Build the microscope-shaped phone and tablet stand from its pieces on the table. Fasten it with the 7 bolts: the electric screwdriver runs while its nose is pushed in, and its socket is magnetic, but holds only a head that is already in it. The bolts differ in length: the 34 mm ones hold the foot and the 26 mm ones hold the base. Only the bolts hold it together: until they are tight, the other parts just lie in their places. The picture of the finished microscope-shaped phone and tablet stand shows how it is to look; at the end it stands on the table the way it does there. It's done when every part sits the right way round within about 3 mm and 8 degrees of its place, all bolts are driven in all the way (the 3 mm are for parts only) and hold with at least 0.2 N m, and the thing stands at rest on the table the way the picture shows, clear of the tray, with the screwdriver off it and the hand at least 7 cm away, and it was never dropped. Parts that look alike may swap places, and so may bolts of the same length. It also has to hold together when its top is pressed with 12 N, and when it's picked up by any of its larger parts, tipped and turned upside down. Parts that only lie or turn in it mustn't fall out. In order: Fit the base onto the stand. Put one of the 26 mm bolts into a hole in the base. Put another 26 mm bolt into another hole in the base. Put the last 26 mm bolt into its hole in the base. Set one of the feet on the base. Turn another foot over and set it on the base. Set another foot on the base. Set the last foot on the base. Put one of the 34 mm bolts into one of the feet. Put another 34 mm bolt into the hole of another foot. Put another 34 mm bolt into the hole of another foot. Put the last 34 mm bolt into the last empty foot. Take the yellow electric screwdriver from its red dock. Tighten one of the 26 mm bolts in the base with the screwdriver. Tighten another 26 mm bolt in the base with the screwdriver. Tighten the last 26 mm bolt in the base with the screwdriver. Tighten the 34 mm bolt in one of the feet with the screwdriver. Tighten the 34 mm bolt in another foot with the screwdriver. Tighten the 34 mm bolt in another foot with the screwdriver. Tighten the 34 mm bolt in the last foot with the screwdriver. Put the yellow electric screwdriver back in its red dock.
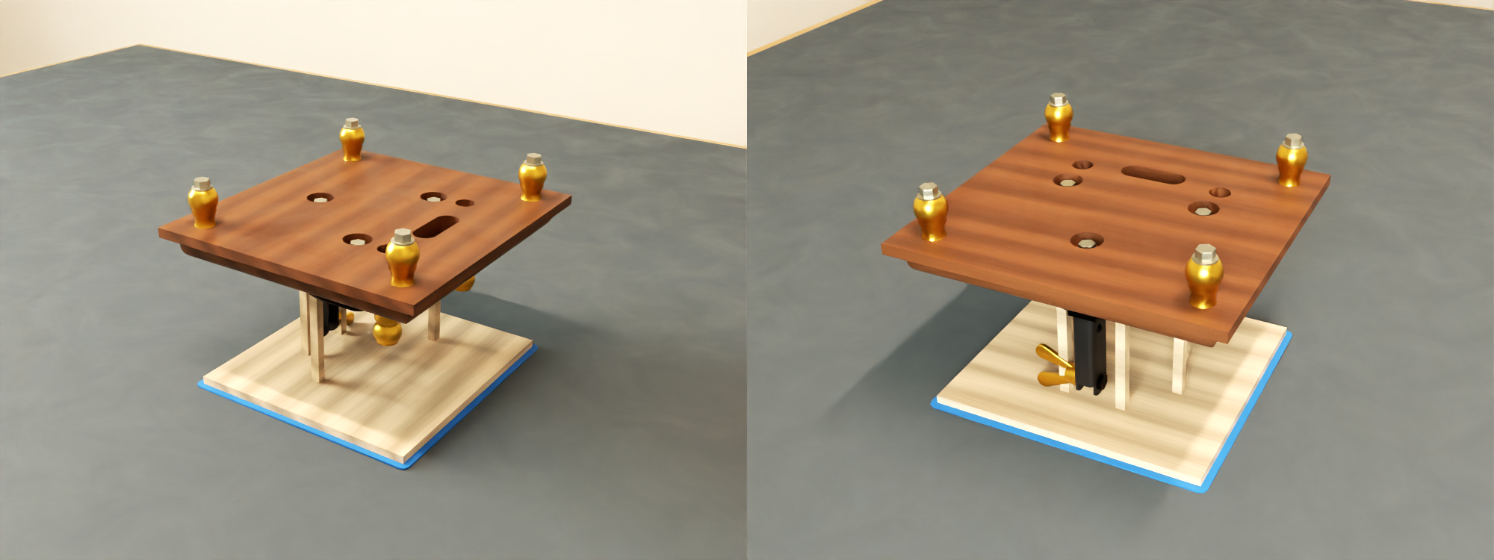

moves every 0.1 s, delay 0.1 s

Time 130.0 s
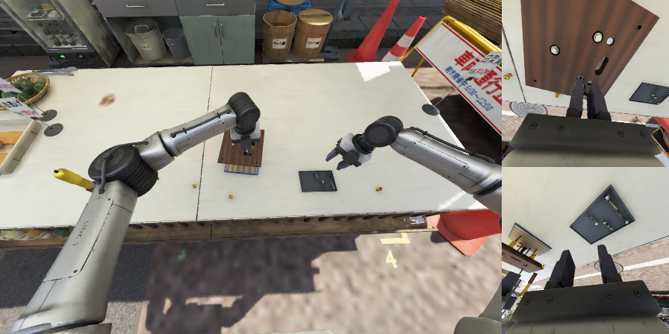C564 R580637321469595498581525447040e639578255 L493637340500600501600500504011e429589293 E498563

R545514489504486492500 L498506500
R545514489504486492500 L499503500500500500500
R546515490503486492500
R546515491503486492500
R546516491503485492500
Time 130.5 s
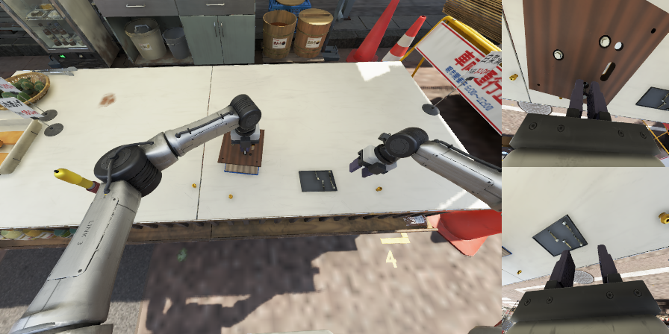C564 R602644316482598499594517469040e644578246 L493639340497600500600503503011e429590293 E498563

R545516490502485492500
R543515490501486492500
R540515491501487492500
R534515493501489493500
R526515494501492495500
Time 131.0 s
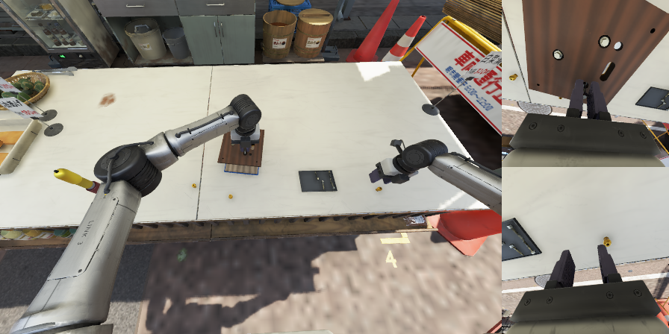C564 R628653311497600499600503497040e647578238 L493639340498600500600502503011e429590293 E498563

R516513496501495497500
R508509498
R502506500
hold
hold
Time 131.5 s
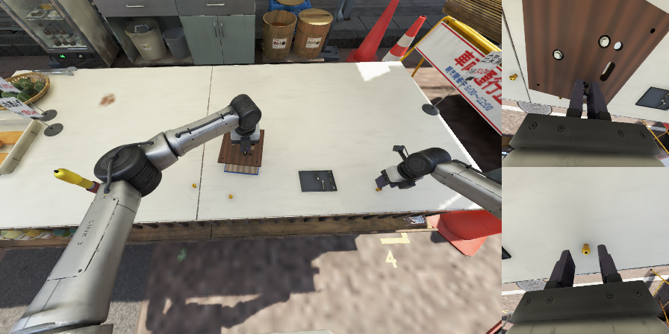C564 R634658310501600500600499503040e647579237 L493639340498600500600502503011e429590293 E498563

hold
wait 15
R501501499500500500496
R501503499e500497502 L500502500
R500506498500500500494 L500503499
R500508499500500500494 L500503499
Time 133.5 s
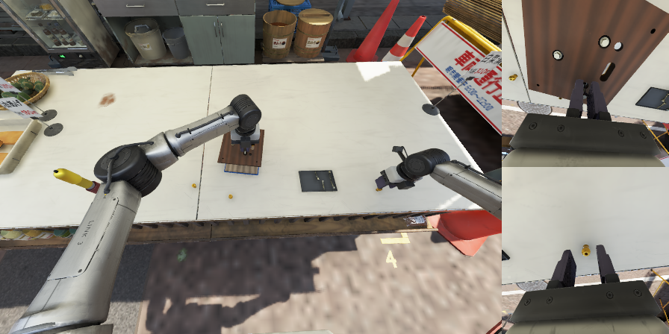C564 R634658309501600500600499503034e647578238 L493639340498600500600502503011e429590293 E498563

R500511498 L500502499
R500512498500500500496 L500502500
R500511499 L500501500
R500510500
R500508500
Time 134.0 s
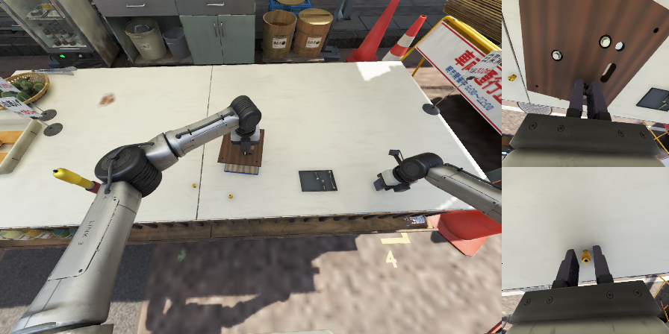C564 R634664309501600500600499503026e646580239 L493640340498600500600502503011e429590293 E498563

R500506500
hold
R500501500
R500500500500500500494
hold
hold
